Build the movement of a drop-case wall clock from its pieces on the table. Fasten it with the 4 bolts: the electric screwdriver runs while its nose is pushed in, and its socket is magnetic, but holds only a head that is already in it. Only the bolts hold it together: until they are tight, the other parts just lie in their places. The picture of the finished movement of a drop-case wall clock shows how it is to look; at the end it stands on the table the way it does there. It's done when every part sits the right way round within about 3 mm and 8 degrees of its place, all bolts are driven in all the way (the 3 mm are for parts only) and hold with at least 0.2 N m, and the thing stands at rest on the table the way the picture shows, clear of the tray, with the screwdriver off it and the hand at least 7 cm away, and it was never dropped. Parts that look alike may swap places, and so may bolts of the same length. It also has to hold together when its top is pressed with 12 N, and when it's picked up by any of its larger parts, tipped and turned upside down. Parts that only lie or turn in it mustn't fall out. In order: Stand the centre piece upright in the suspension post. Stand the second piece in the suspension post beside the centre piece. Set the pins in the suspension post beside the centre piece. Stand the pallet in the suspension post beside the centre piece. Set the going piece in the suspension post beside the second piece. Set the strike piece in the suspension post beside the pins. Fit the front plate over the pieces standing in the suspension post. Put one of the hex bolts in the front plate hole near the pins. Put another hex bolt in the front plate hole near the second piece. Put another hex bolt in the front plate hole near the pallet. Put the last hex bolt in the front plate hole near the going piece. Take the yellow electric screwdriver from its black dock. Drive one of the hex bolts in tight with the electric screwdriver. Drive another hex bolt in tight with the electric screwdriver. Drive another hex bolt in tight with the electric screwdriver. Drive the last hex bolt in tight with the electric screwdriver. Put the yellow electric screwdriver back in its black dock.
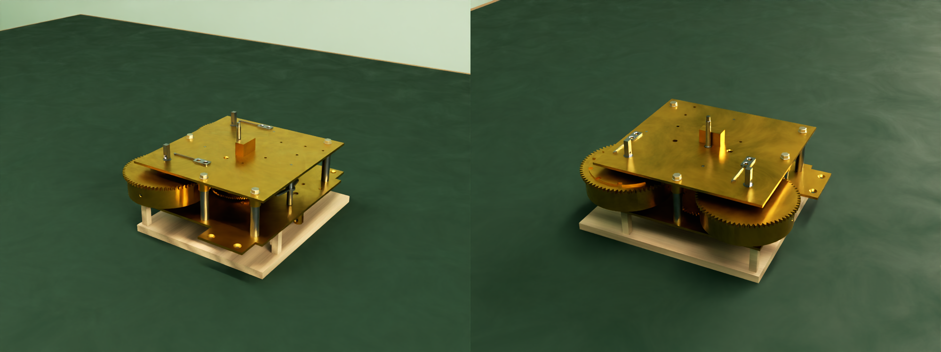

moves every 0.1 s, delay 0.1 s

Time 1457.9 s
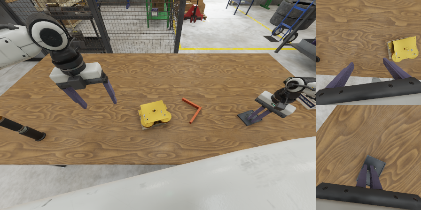C554 R637641323498600497442501581011e634538261 L439593321500600503598500517110e384533267 E488554

R500501501
hold
R500500500500500500489
hold
hold
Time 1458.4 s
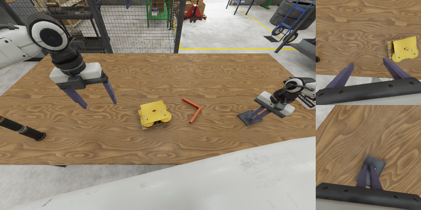C554 R637641323498600497442501581011e634538261 L439593321500600503598500517110e384533267 E488554

hold
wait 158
R500499500
R500497500
R498493500
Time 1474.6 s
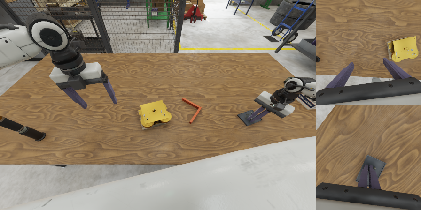C554 R637641323498600497442501581006e634538261 L439593321500600503598500517110e384533267 E488554

R493488500500501501500
R486485501500502503500
R478483501499502505500
R470482500498502508500
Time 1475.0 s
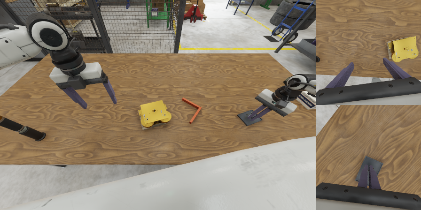C554 R633635324495600498443499582006e635536259 L439593321500600503598500517110e384533267 E488554

R463480502498503510500
R457480503498504511500
R453482503497504511500
R450485503497504512500
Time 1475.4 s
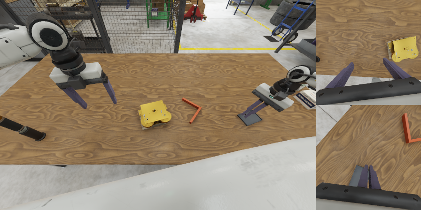C554 R616627324480598495448494585006e635536259 L439593321500600503598500517110e384533267 E488554

R449487504497504513500
R448490505497504513500
R447492506497504512500e495504514
R446494506497504512500
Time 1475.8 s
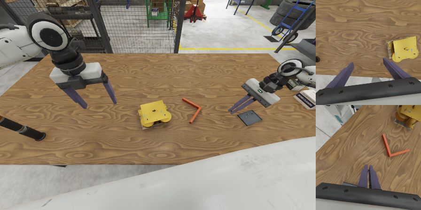C554 R593622326463592493455489589006e633538264 L439593321500600503598500517110e384533267 E488554

R447496506496504513500
R447499506496504513500e493508517
R447498506496504513500
R447497506496504512500
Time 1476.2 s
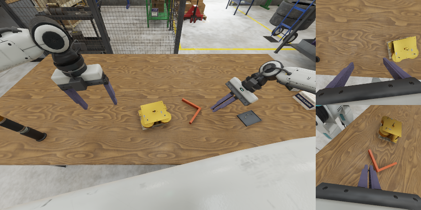C554 R569622329446583490463487592006e630543272 L439594321500600503598500517110e384534267 E488554

R448498505496504512500
R448498506496504513500
R449497504496504513500e488511518
R449496503496504512500
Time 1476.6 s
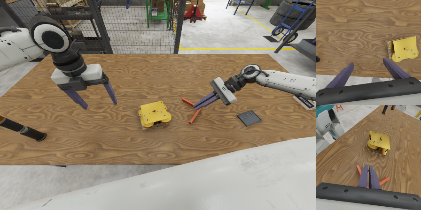C554 R546621331430571488471487595006e625548280 L439594321500600503598500517110e384534267 E488554

R449496502495503512500
R448497502495503512500
R448497504495503512500
R448497505495503512500
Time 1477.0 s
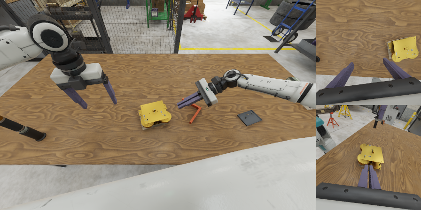C554 R523619332418556487477489597006e617555287 L439593321500600503598500517110e384533267 E488554

R448497506495503513500
R449498506495503513500
R449497507495502512500e470522515
R451496506495502511500
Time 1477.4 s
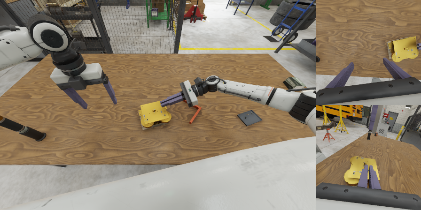C554 R500618334409539486482494598006e605566294 L439593321500600503598500517110e384533267 E488554

R455498505495502510500
R462501503496502509500
R471504502497502507500
R480506502498501505500
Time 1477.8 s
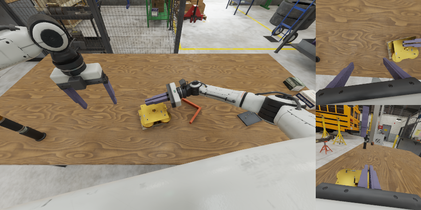C554 R481617336404524486485498599006e592575297 L439593321500600503598500517110e384533267 E488554

R489508501
R496507500499501501500
R500506499
R500504499
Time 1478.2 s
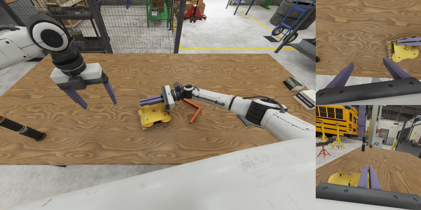C554 R477620336403520486486500599006e588578297 L439593321500600503598500517110e384533267 E488554

R500502500
R500501500
hold
hold
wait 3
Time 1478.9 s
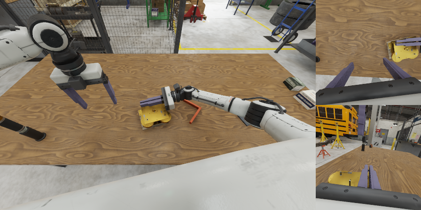C554 R477621336403520486486500599006e588578297 L439593321500600503598500517110e384533267 E488554

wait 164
R500501500
R500502500500500501500
R500502500
R500502500500500501500
R500502501
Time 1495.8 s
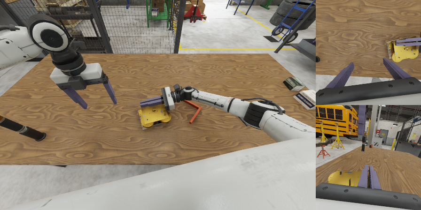C554 R477622336403519486486500599006e587579296 L439593321500600503598500517110e384533267 E488554

R500502501
R501502500
R501503500
R501504500
